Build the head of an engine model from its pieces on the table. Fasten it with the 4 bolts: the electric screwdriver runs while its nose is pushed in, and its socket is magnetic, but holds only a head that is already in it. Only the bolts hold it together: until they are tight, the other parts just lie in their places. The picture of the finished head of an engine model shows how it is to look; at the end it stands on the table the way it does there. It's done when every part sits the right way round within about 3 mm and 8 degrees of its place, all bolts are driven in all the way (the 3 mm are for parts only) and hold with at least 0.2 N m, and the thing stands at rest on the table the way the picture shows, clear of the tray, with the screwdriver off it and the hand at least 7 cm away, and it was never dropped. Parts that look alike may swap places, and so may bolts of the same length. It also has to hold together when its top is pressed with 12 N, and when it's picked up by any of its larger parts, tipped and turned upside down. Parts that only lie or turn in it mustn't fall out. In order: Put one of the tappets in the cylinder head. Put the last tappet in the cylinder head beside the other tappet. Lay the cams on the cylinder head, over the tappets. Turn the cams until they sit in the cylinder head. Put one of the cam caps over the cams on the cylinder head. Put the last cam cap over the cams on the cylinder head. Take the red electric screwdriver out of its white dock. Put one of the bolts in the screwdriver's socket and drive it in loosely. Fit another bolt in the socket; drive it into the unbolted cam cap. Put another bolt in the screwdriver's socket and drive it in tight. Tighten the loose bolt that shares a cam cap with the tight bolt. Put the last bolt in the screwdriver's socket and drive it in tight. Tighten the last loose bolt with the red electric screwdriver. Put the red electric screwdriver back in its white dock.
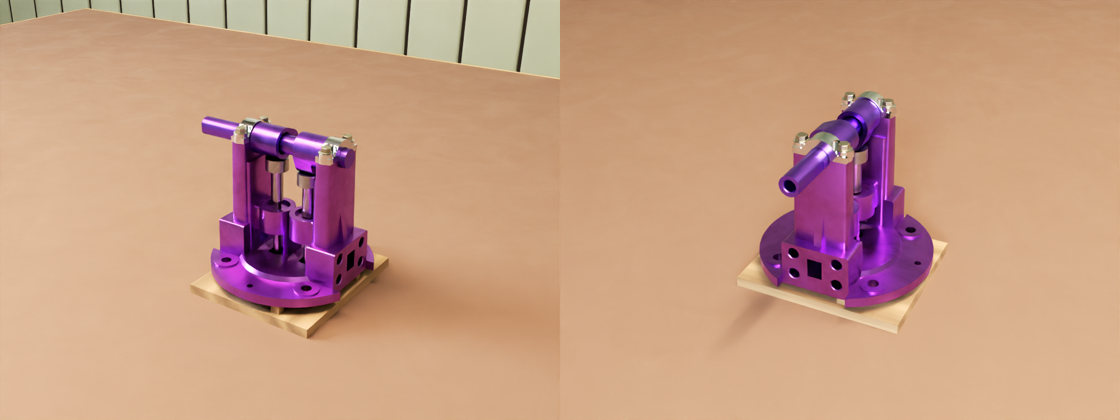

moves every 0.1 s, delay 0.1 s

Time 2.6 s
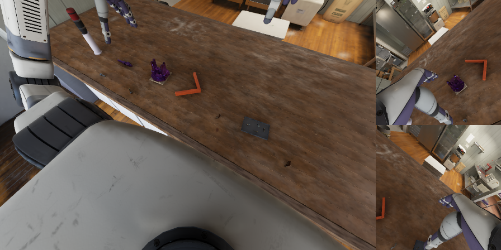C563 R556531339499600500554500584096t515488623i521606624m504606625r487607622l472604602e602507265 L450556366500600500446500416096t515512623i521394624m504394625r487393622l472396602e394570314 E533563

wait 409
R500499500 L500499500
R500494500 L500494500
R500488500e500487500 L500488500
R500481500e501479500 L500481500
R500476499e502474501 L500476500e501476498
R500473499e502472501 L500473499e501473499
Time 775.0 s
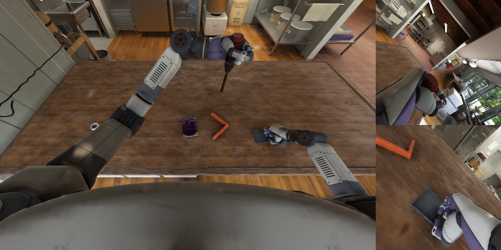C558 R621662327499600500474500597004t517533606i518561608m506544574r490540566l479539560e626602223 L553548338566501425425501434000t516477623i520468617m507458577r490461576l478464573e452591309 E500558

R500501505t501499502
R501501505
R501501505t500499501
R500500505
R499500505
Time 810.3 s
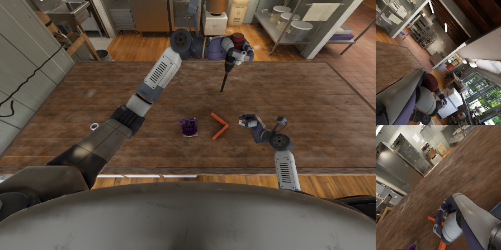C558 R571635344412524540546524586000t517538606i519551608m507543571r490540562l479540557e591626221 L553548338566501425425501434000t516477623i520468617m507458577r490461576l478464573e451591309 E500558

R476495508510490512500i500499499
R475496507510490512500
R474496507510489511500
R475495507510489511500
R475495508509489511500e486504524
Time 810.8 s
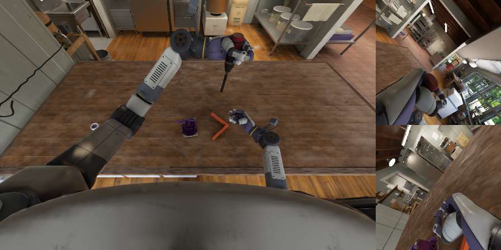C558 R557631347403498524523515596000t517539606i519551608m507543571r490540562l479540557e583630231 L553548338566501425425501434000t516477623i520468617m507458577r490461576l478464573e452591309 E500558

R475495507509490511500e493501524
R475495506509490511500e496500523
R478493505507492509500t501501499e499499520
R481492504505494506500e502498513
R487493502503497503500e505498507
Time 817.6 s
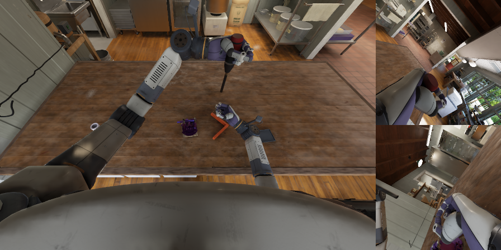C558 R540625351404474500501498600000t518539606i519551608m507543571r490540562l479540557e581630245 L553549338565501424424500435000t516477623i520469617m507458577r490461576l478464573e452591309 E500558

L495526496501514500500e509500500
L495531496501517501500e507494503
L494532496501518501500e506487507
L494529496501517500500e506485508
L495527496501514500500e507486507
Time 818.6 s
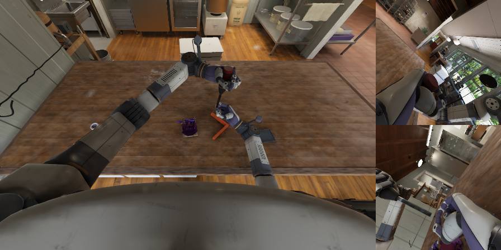C558 R540625351404474500501498600000t518539606i519551608m507543571r490540562l479540557e581630245 L547574334530501405405500470000t516477623i520469617m507458577r490461576l478464573e457585312 E500558

hold
hold
hold
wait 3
L500500499501500500500
hold
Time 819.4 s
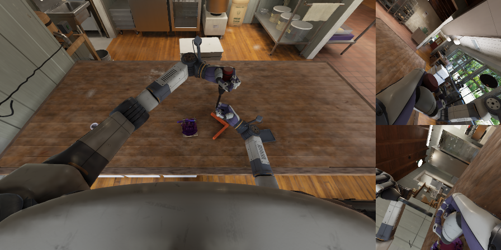C558 R540624351404474500501498600000t518539606i519551608m507543571r490540562l479540557e581630245 L547574334530501405405500470000t516477623i520469617m507458577r490461576l478464573e456585312 E500558

hold
L500499500
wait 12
R500499499
R499497499
R499497499
R500498499
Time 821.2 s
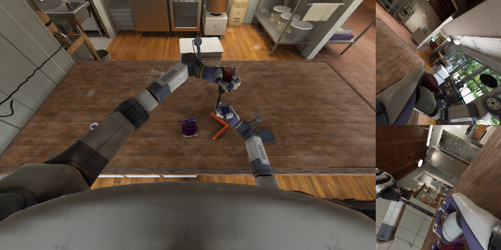C558 R540624350404474500501498600000t518539606i519551608m507543571r490540562l479540557e581630245 L547574334530501405405501470000t516477623i520469617m507458577r490461576l478464573e456585312 E500558

R500498499
R500498500
hold
R500499499
R501499499
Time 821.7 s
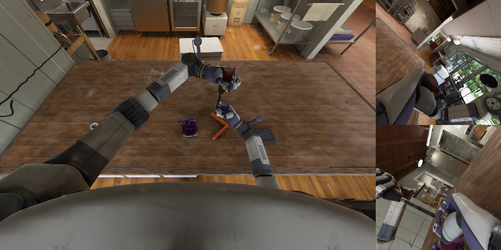C558 R540623350404474500501498600000t518539606i519551608m507543571r490540562l479540557e582630244 L547574334530501405405501470000t516477623i520469617m507458577r490461576l478464573e456585312 E500558

R501500501
R500500502
R498500501
R498500499
R499500498
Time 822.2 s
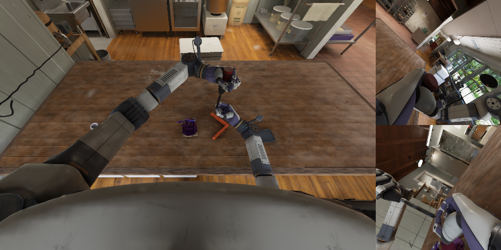C558 R540623351404474500501498600000t518539606i519552608m507543571r490540562l479540557e582630245 L547575334530501405405501470000t516477623i520469617m507458577r490461576l478464573e456585312 E500558

R500499498
hold
hold
hold
hold
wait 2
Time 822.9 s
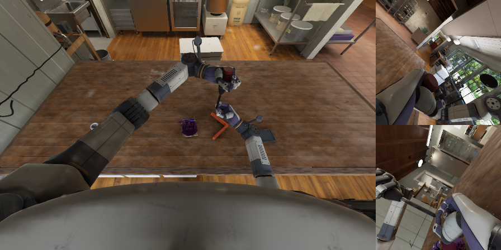C558 R540623350404474500501498600000t518539606i519552608m507543571r490540562l479540557e582630244 L547574334530501405405501470000t516477623i520469617m507458577r490461576l478464573e456585312 E500558

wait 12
R500500500
R500502500
R500503500
R500502500
hold
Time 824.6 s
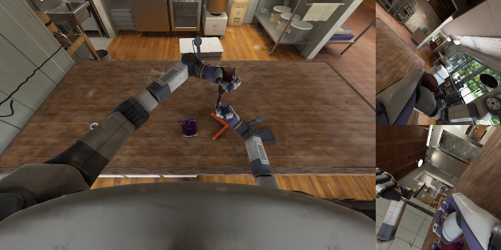C558 R540624350404474500501498600000t518539606i519552608m507543571r490540562l479540557e581630244 L547575334530501405405501470000t516477623i520469617m507458577r490461576l478464573e456585312 E500558

R500499500
R500498500
hold
R500499500
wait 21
R500500499501500501500
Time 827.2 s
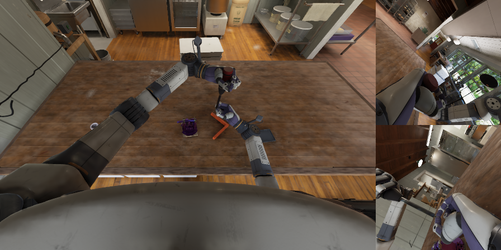C558 R540623350404474500501498600000t518539606i519552608m507543571r490540562l479540557e581630245 L547575334530501405405501470000t516477623i520469617m507458577r490461576l478464573e456585312 E500558

R500500499503500503500e497499502
R500500500504500504500
R500499500502500503500
hold
R500499500
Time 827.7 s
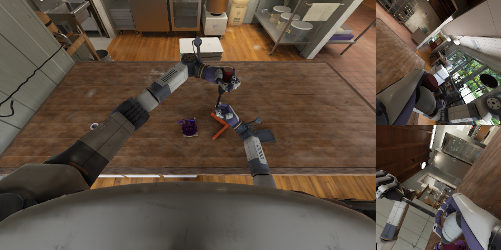C558 R540623350405469499501495600000t518539606i519552608m507543571r490540562l479540557e580630245 L547575334530501405405501470000t516477623i520469617m507458577r490461576l478464573e457585312 E500558

R500499500
R501499500
hold
hold
R499500500
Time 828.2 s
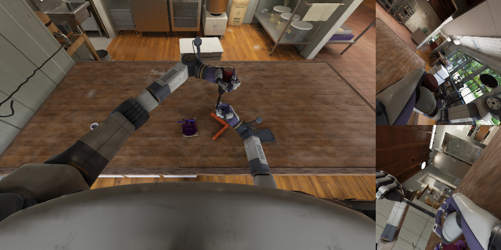C558 R540623350405469499501495600000t518539606i519552608m507543571r490540562l479540557e580630245 L547575334530501405405501470000t516477623i520469617m507458577r490461576l478464573e457585312 E500558

hold
R498499499
R499499499
R500500499
Ri500499500
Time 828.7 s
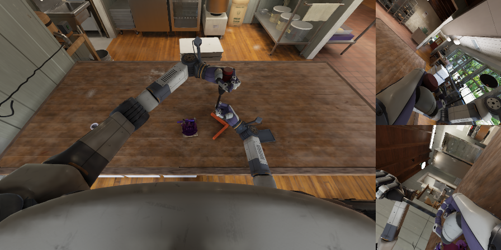C558 R540623350405469499501495600000t518539606i519552608m507543571r490540562l479540557e580630245 L547575334530501405405500470000t516477623i520469617m507458577r490461576l478464573e457585312 E500558

R501500500
hold
R500499500
hold
hold
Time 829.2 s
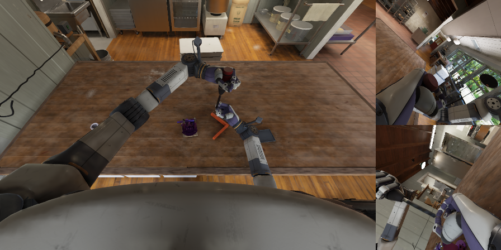C558 R540623350405469499501495600000t518539606i519552608m507543571r490540562l479540557e580630245 L547575334530501405405501470000t516477623i520469617m507458577r490461576l478464573e456585312 E500558

R500500500
hold
hold
hold
Ri500498499
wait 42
Ri500499500
Rt500499500i500501500
Rt500497500i500502500
Rt500495501i499505500
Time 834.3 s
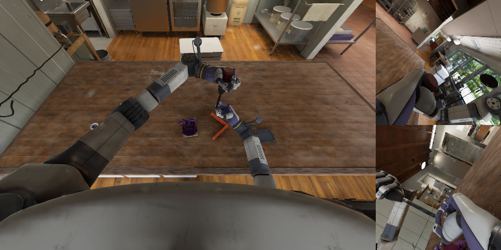C558 R540623350405469499501495600000t518538606i519552608m507543571r490540562l479540557e580630245 L547575334530501405405500470000t516477623i520469617m507458577r490461576l478464573e456585312 E500558

Rt500494501i499509500m500500501r500500501l500500501
R500500500t500497500m500500502r500500502l500500502
Rm500500502
Ri500501500m500500502r500500502
R502501500l500499501
